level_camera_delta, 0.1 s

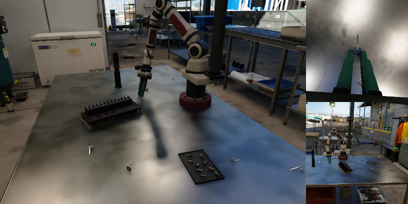R -83 466 1195, -23 94 -27, -74 1 67, 13. Camera 480, -1 40 92, 100 2 0

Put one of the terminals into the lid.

R500498500500500500498
